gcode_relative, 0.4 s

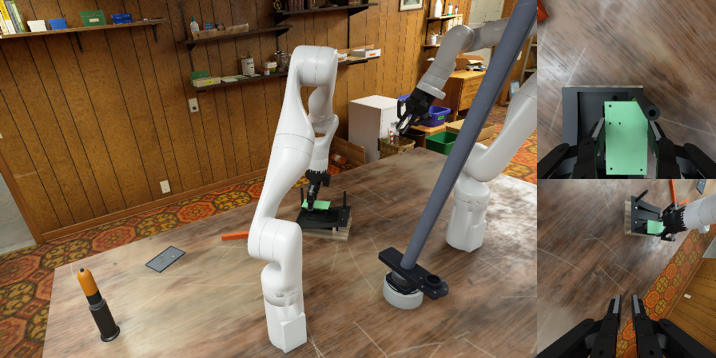R 347 -341 323, 30 34 -89, 65 61 46, 14. L 447 -11 80, 10 10 -99, 69 -72 0, 52. Camera -446 567 708, 82 -37 -44, -45 -89 -9

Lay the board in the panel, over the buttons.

T2 G91 G1 X0.1 Y0.2 Z-2.3 A0.0 B0.0 C0.0 S42.8
